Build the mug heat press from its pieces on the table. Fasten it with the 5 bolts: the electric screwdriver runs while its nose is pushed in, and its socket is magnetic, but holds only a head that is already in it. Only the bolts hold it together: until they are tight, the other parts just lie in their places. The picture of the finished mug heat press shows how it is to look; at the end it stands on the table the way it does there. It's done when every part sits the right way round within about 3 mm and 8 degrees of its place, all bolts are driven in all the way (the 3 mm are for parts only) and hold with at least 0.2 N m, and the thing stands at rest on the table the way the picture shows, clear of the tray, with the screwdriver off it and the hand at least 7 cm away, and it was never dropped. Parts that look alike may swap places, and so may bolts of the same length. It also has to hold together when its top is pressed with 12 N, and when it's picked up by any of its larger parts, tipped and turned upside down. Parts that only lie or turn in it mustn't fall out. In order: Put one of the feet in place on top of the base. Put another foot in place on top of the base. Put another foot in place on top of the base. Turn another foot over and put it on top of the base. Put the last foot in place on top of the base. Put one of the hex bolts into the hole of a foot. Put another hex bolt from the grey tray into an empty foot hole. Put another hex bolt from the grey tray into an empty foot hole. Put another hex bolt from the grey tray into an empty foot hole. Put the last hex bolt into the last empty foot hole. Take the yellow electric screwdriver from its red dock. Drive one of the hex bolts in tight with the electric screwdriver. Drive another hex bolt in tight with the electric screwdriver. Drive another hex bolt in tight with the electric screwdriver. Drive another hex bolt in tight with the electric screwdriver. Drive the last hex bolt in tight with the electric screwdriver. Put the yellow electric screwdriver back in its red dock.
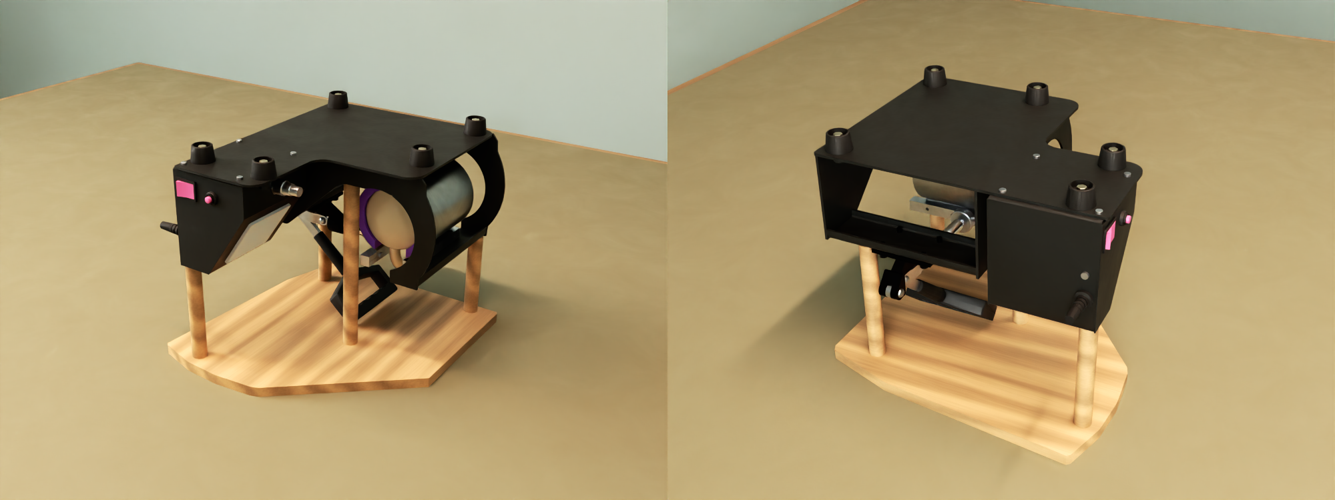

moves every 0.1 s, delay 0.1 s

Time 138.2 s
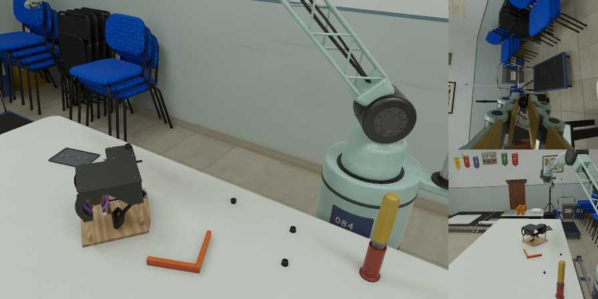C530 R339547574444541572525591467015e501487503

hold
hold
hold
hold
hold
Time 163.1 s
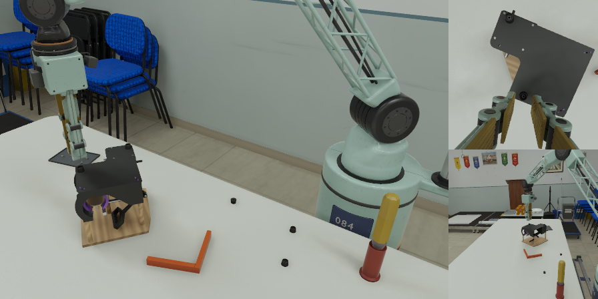C530 R406614454499600501556501417029e512479474

hold
hold
hold
B500503500
B500511500
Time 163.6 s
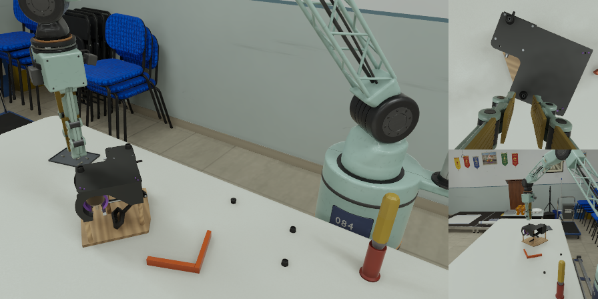C530 R407614453499600501556501417029e512479474

B500522500
B500533500
B500543500
B500551500
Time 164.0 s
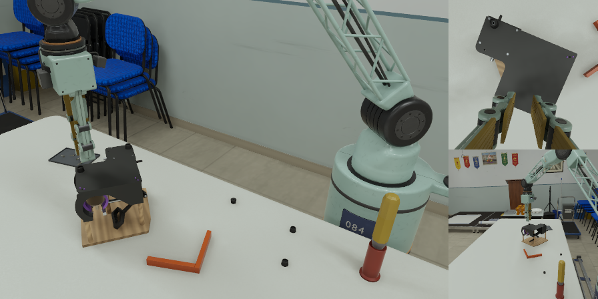C530 R417614446500600501556501417029e522480467

B500557500
B500562500
B501564500
B501564500
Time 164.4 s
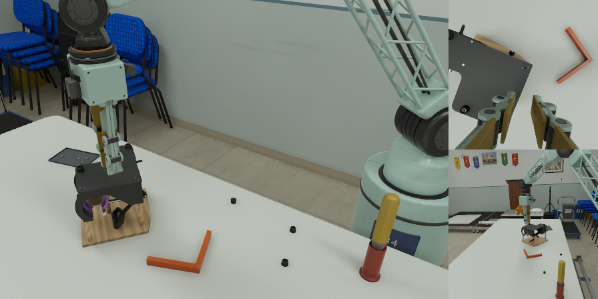C530 R439614432499600501556501417029e544479453

B500561501
B500558500
B500552500
B500545500
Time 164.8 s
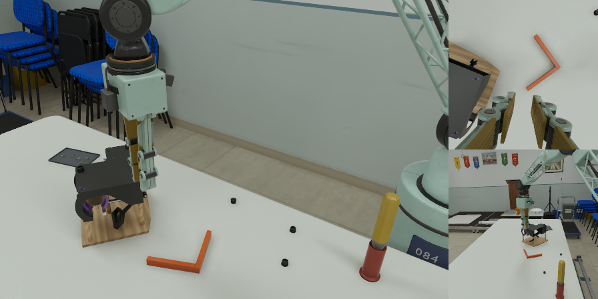C530 R459614418499600501556501417029e564479439

R499500500500500500500 B501535500
B500525500
B500514500
hold
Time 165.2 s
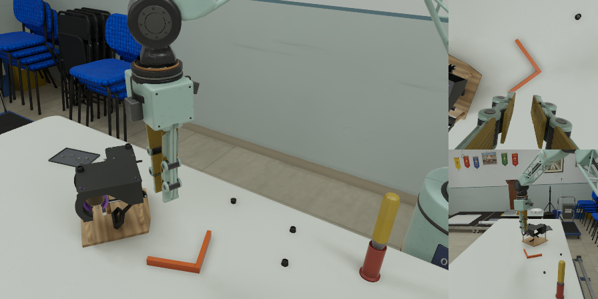C530 R469614411498600501556502417029e574479432

hold
hold
hold
hold
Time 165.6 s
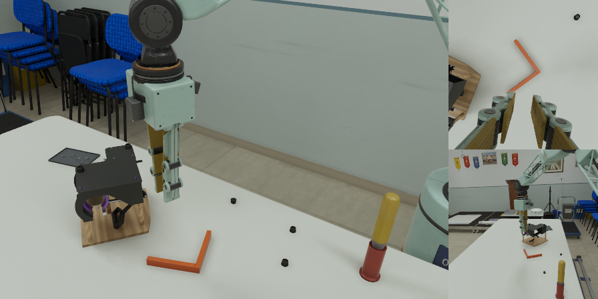C530 R469614411499600501556502417029e574479432

hold
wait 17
R501499500
R506496500
R514495501500500500505
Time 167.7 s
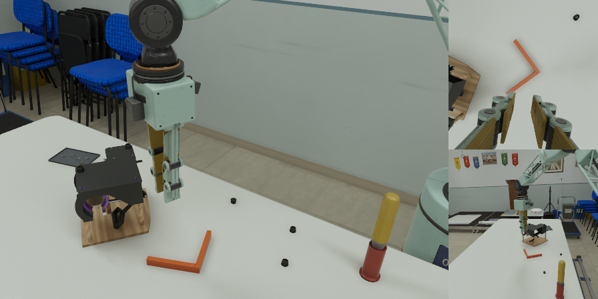C530 R470614411499600501556501417029e575479432

R528503502
R539515503500500500504
R545524503
R546527504500499499500
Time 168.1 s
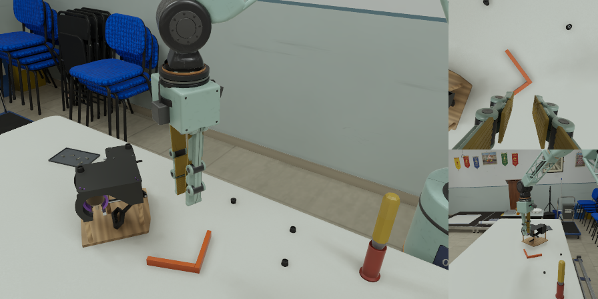C530 R484619412498600501556502417033e584472433

R546528503
R546528503500499499504
R545528502
R545529502
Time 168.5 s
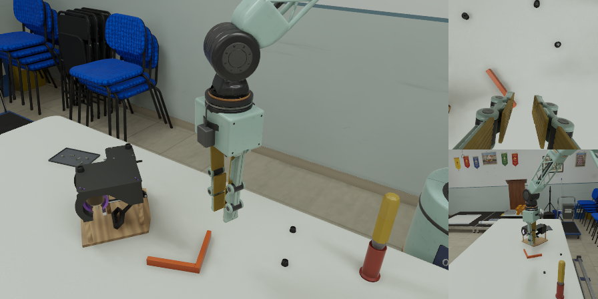C530 R504631414497600501557502418038e591468433

R545530502500500498500
R545529503
R544530504499499498500
R542531504
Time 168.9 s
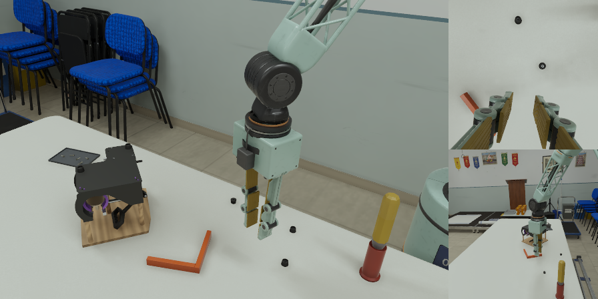C530 R523644415498600500558502419037e594466433

R537530503
R531529502
R521525501
R511519501
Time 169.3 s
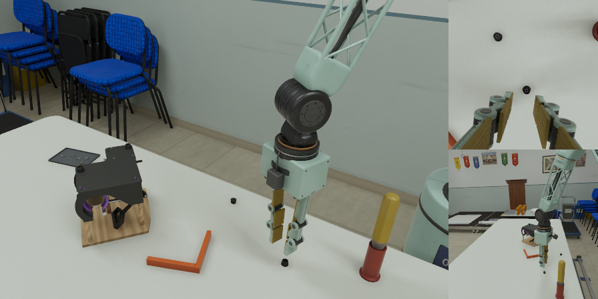C530 R536657416498600500558501419037e591468431

R503510500
hold
hold
hold
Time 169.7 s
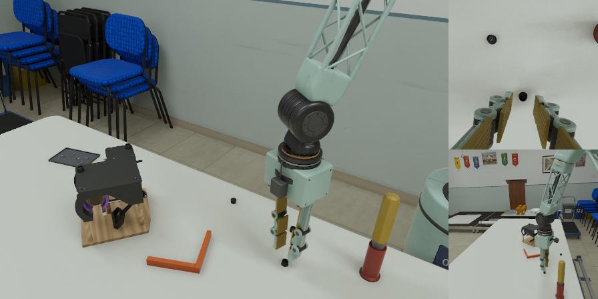C530 R537659416499600500558500419037e589469430

hold
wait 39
R500501500500500500492
R500507500
R500514500500500500494
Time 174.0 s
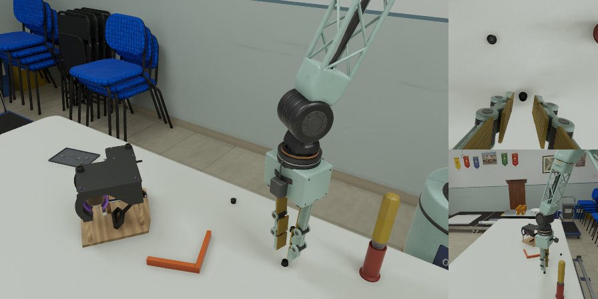C530 R537660416499600500558500419029e588470430

R500519500
R500519500
R500514500
R500508500
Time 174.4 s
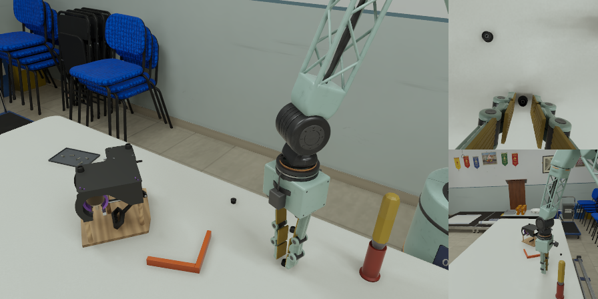C530 R537668416500600500558500419028e582474428

hold
R500502500
hold
hold
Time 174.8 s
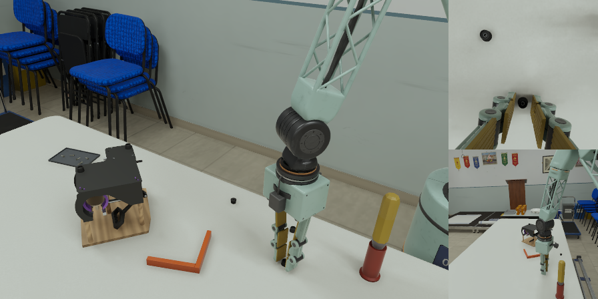C530 R537669416500600500558500419028e581475428

hold
R500500500500500500481
hold
hold
hold
